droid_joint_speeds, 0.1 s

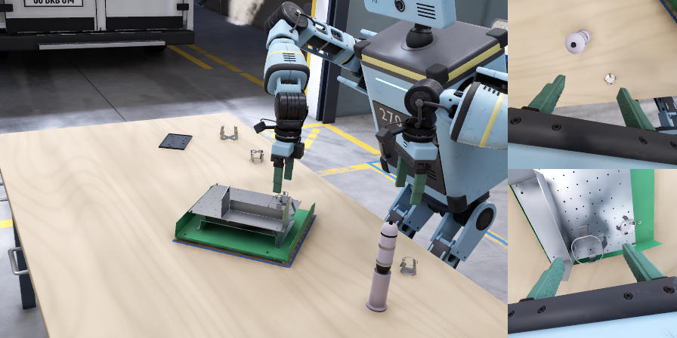R joints 139 5 -129 93 -62 55 118, 482 -16 920, 1 0 -100, -73 -68 -1, 87. L joints 126 73 -89 127 101 -99 35, 378 331 1033, -1 0 -100, -34 -94 0, 79. Torso joints 429. Base. Camera 1233 1178 1546, -45 -81 -39, -89 46 6

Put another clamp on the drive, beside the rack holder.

[0.13, 0.46, -0.08, 0.52, -0.29, -0.07, 0.54, 0.21, 0.04, 0.00, 0.03, 0.00, 0.03, -0.03, 0.01, 0.28, -0.012, 0.000, 0.000, 0.00]
